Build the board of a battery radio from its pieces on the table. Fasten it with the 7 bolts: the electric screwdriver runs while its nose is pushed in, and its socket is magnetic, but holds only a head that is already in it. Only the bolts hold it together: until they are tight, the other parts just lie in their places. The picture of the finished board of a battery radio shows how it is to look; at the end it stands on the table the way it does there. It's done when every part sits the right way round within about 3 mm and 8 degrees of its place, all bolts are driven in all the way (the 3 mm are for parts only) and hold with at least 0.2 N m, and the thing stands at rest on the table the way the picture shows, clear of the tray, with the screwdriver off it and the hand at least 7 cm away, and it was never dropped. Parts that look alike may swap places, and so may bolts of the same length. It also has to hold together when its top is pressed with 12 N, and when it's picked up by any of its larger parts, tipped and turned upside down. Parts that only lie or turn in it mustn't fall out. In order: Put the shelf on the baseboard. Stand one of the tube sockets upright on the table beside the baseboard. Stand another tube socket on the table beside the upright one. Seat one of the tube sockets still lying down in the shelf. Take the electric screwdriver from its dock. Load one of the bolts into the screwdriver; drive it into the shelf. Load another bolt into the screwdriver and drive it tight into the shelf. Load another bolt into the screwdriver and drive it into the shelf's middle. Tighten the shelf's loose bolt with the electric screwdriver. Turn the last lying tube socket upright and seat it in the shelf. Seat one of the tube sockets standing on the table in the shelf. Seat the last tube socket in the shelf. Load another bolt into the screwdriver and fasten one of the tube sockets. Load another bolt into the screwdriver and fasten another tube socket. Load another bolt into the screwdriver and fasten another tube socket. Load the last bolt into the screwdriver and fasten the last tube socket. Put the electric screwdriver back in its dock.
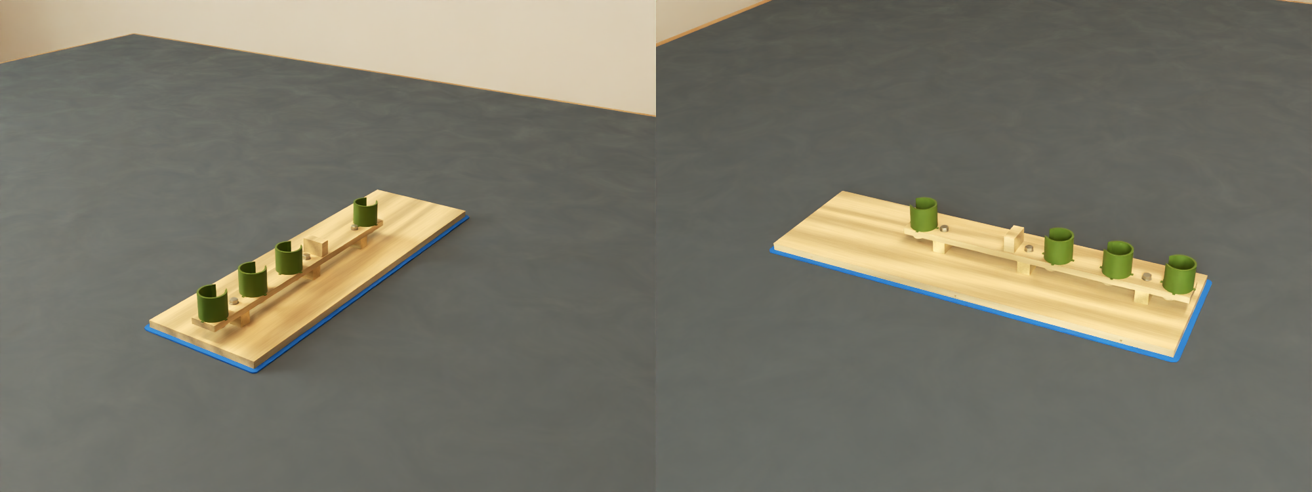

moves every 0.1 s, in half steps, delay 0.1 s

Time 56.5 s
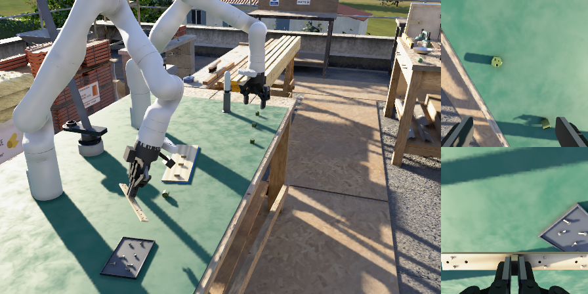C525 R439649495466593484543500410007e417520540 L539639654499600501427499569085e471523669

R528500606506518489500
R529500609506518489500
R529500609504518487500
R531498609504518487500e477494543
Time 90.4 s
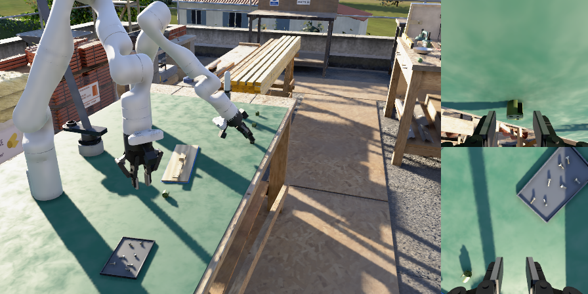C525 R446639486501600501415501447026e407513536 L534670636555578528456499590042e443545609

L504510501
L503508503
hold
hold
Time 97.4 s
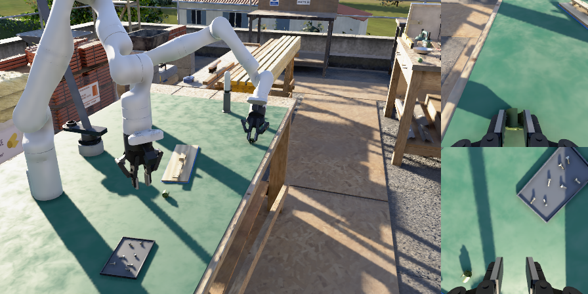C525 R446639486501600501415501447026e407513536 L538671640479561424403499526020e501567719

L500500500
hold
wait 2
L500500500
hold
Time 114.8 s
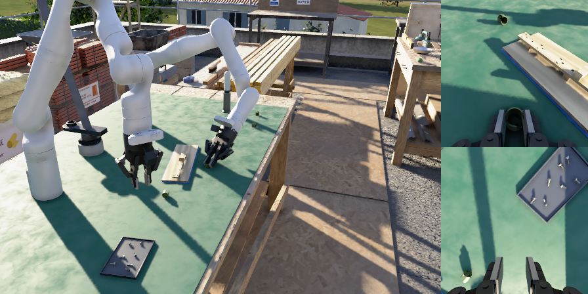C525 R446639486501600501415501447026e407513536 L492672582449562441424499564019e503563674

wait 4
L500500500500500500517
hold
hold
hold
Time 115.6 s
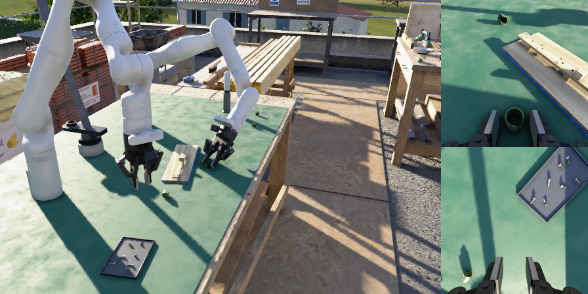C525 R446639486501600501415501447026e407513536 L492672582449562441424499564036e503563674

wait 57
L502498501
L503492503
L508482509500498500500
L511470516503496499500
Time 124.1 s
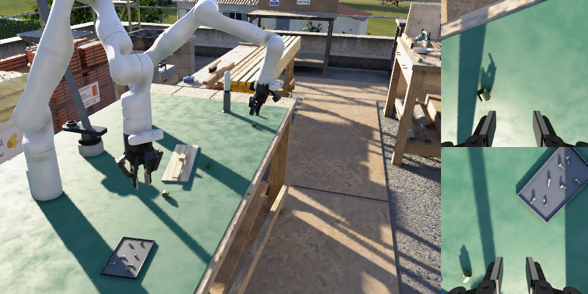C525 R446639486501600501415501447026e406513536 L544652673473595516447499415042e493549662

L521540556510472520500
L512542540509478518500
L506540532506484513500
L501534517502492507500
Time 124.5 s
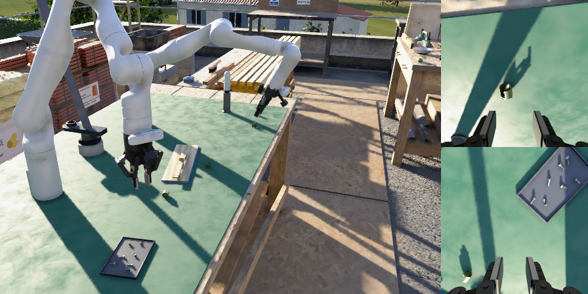C525 R446639486501600501415501447026e407513536 L548658683458589516464499407042e505569670

L497524509
L497512501499500502500
hold
hold
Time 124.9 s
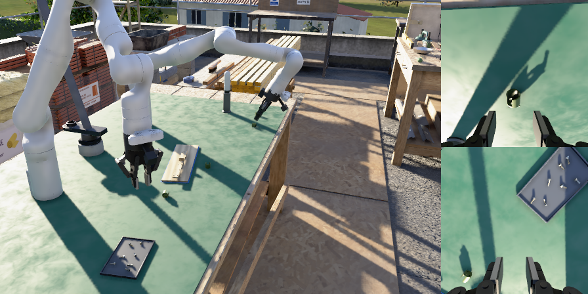C525 R446639486501600501415501447026e407513536 L548663685455588515466499406042e506572671

hold
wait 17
L500504500
L497510501
L494520504
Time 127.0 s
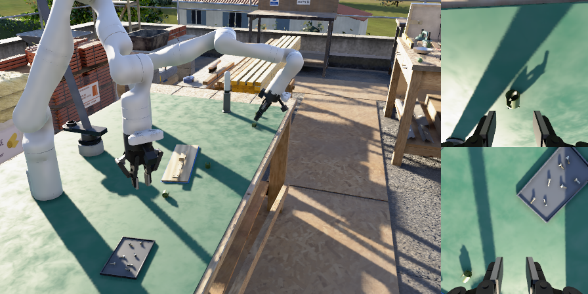C525 R446639486501600501415501447026e407513536 L548664685455588515466499406042e506572671

L494524504
L494526504
L496526505
L494522504
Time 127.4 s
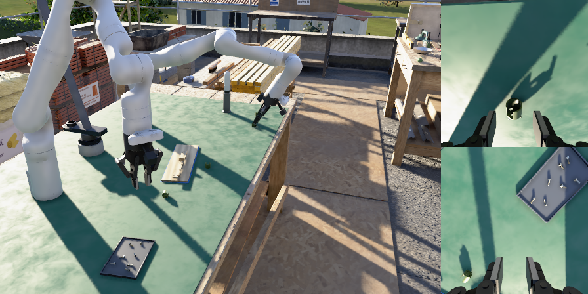C525 R446639486501600501415501447026e407513536 L546669686455588515466499406042e507573671

L495516503501500498500
L497510501
L502504501
hold
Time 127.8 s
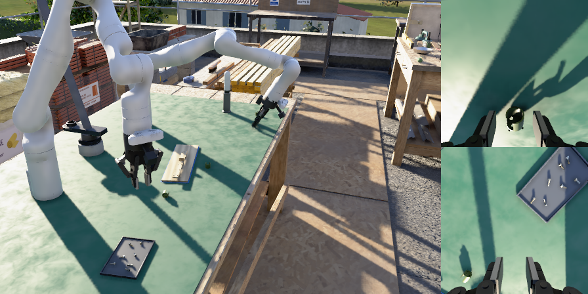C525 R446639486501600501415501447026e407513536 L546672687456588515466499406042e507573671

hold
L500502500500500500460
L500500500500500500460
L500500500500500500460
hold
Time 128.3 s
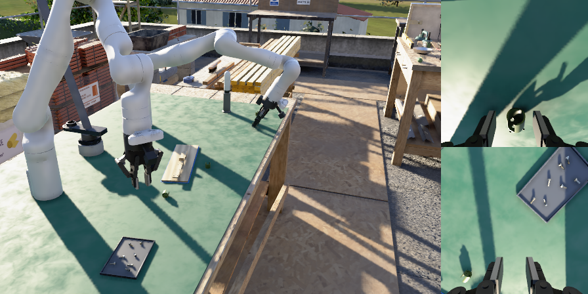C525 R446639486501600501415501447026e407513536 L546672687456588515466499406036e507573671

L500500500500500500474
hold
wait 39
L498496499
L497488497500502500500
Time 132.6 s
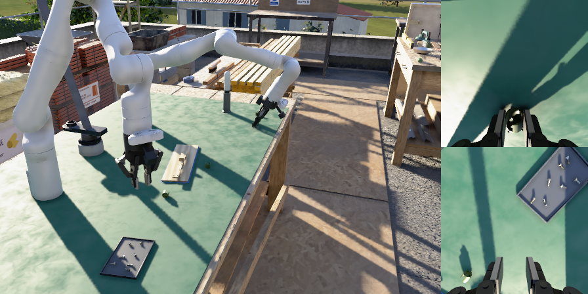C525 R446639486501600501415501447026e407513536 L546672687456588515466499406020e507573671

L496474488499506496500
L493462477496512492500
L487452464494520485500
L482444454492526480500
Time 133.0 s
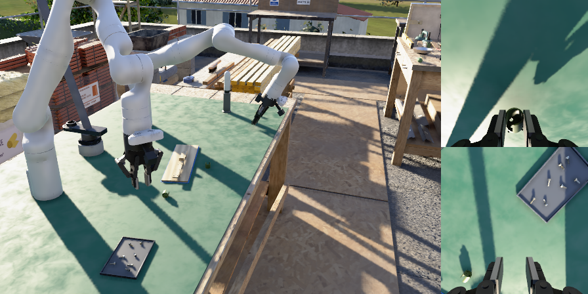C525 R446639486501600501415501447026e407513536 L545666684460590516460499408020e501561667

L478442440487532477500
L473448430483538475500
L466458419481542475500
L461470407479544474500
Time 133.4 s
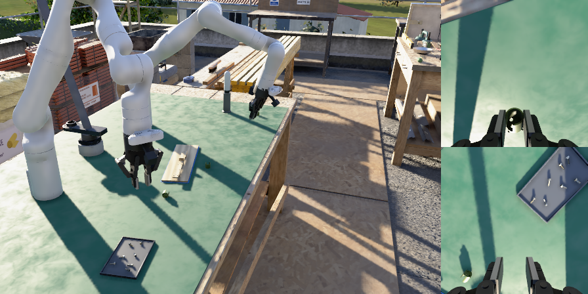C525 R446639486501600501415501447026e407513536 L539655670480597514438498421020e483536662

L458482404474544477500
L457492401472542478500
L458496399471542480500
L456498397470544484500
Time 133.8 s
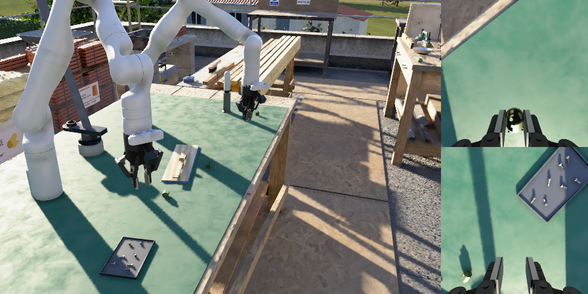C525 R446639486501600501415501447026e407513536 L530652649499600499416499445020e468522665

L457498395466544487500
L460498394464542488500
L460498394465542491500
L458498398466542495500
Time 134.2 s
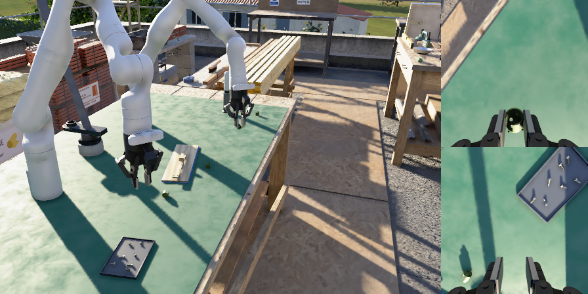C525 R446639486501600501415501447026e407513536 L521651626505597475403499475020e466519674

L457498401465542499500
L456500403461542502500
L456500399461544504500
L459498396462544506500
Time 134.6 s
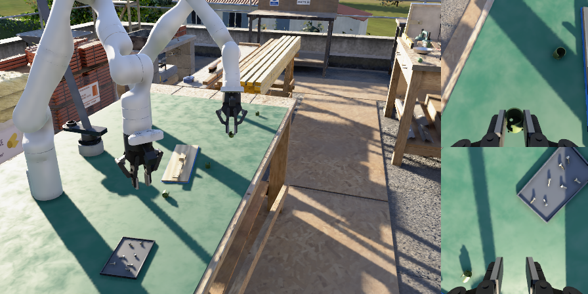C525 R446639486501600501415501447026e407513536 L511651605495588452400499508020e478527685

L459498396463544509500
L460506400464544513500
L460520404465544516500
L462538411466542518500e590646475
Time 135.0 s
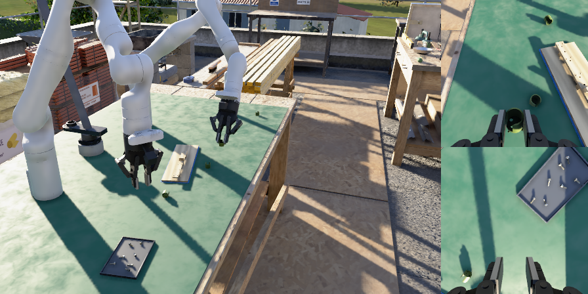C525 R446639486501600501415501447026e407513536 L502651583472573438408499540020e496547687

L461552415468542519500
L465562429472538520500
L472564446479532518500
L482556465485522514500
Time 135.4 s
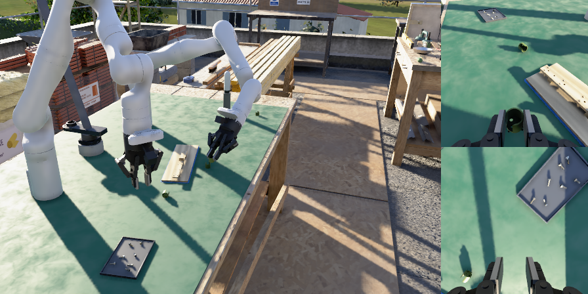C525 R446639486501600501415501447026e407513536 L494662567445554437424499565020e509579676

L489542475491514509500
L496526488
L499514496499502502500
L503506499
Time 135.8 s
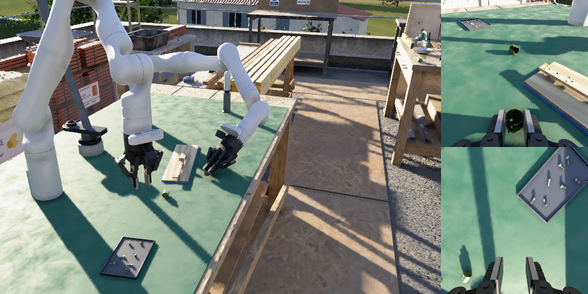C525 R446639486501600501415501447026e407513536 L491670562436547439431499572020e511590671

hold
hold
hold
hold
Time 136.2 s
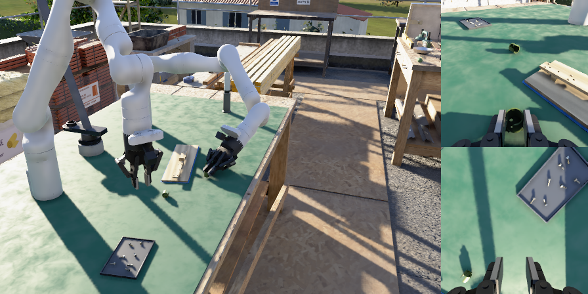C525 R446639486501600501415501447026e407513536 L492670562436547439431499572020e511591671

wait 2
L500502500
L500506500
L499508502
L499508502
L500506500
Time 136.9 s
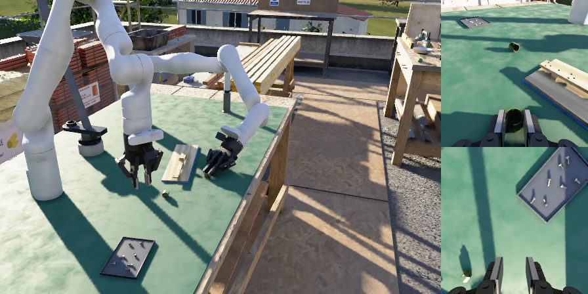C525 R446639486501600501415501447026e407513536 L492671562436547439431499572020e511592671

L501508498
L500500500
hold
hold
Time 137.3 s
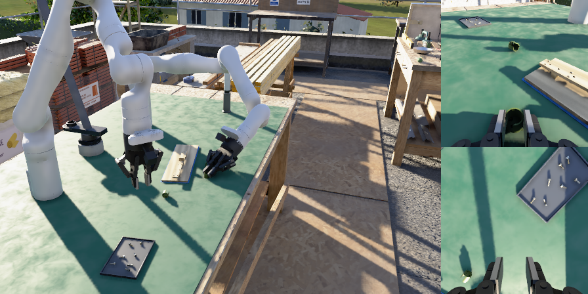C525 R446639486501600501415501447026e407513536 L492672563436547439431499572020e511592671

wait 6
L501500498500500500517
hold
hold
hold
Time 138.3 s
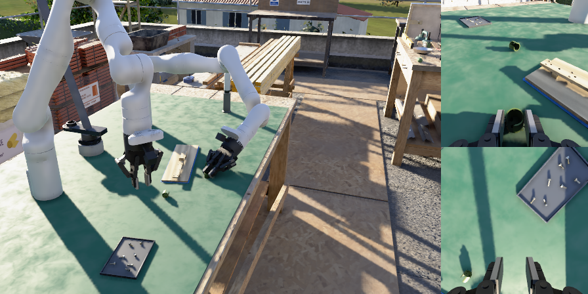C525 R446639486501600501415501447026e407513536 L492672562436547439431499572038e511592671

hold
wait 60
L502498501
L503494503
L506486506
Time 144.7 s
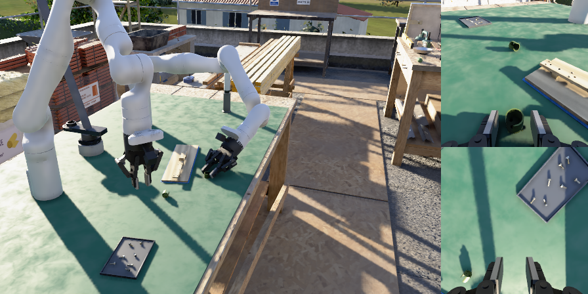C525 R446639486501600501415501447026e407513536 L492671562436547439431499572037e511592671

L512472515501500498500
L517460525503496497500
L525446540506492494500
L527438553509488492500
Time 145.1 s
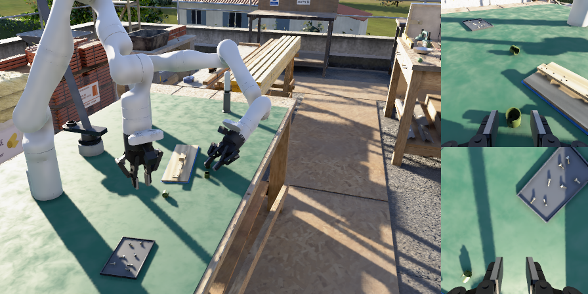C525 R446639486501600501415501447026e407513536 L495663568439550438428499570037e510582676

L528434560509484491500
L526440568512482489504
L527450577514480490500
L530460586516480489500
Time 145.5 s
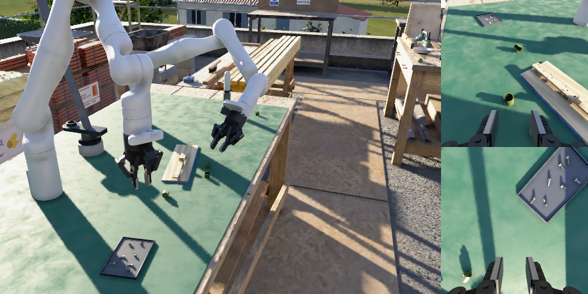C525 R446639486501600501415501447026e407513536 L501650582452559436420499560041e503561690

L530480592516480491500
L530490592516480491500
L535500598518480491500
L535496598516480491500
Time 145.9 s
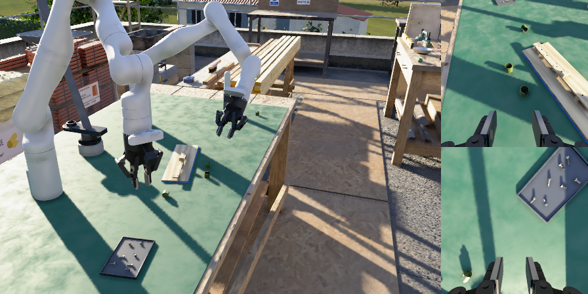C525 R446639486501600501415501447026e407513536 L508648602466570437411499546041e494546702

L534500600517480493500
L537502599517480493500
L535500598517482493500e456456519
L534502602518480496500
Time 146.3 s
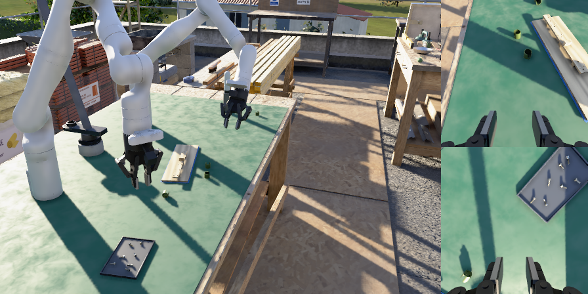C525 R446639486501600501415501447026e407513536 L516648623479579442406499533041e484536710

L534502602518480496500
L535504602518480496500
L538502601518480496500
L537502603520480498504
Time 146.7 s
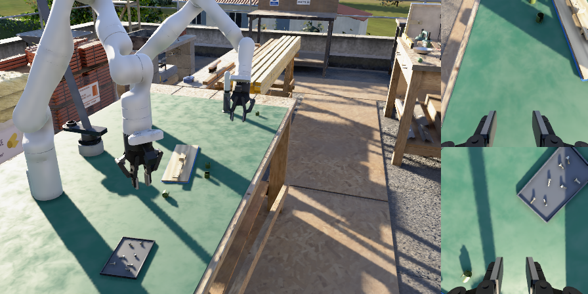C525 R446639486501600501415501447026e406513536 L523648645490586451402499518041e476529713

L538500601520480498500
L537502603520480498500
L538502601520480498497
L535504602519480500500
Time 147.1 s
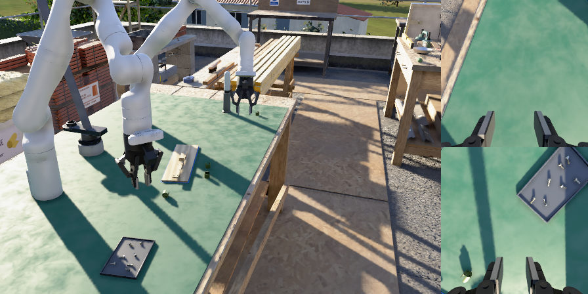C525 R446639486501600501415501447026e406513536 L531649667497592462400498503045e472526714

L536500601519480500500
L534500602520480503500
L535498598520480503500
L535500598518480502500
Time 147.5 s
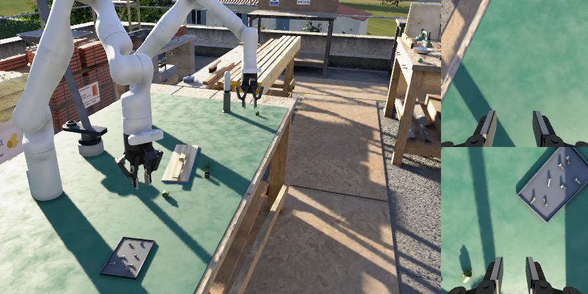C525 R446639486501600501415501447026e406513536 L539648689501597475401498487042e472526714

L532506599518482502500
L531510603520480504500
L532518601520480504500
L530526594520480504500
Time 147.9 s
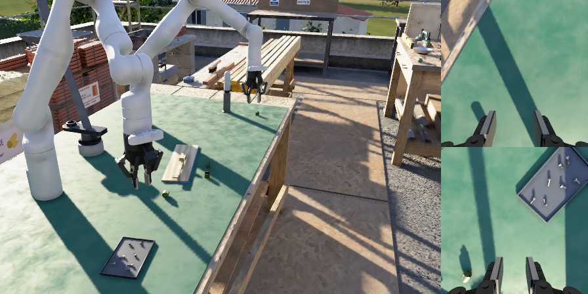C525 R446639486501600501415501447026e406513536 L545650710501599488404498473042e476530714

L527534583517482506500
L526538568513486504500
L519540551509490503500
L513534532508494501500
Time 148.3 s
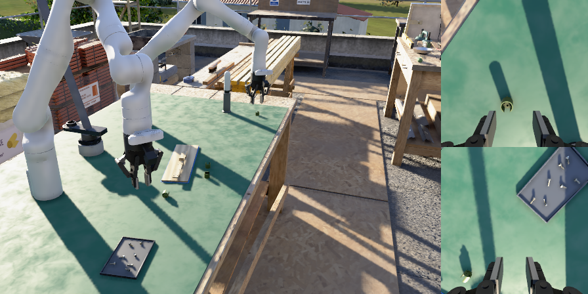C525 R446639486501600501415501447026e406513536 L551658726499600497408498462042e484538715

L506524515504496499500
L503514503
L500506500
hold
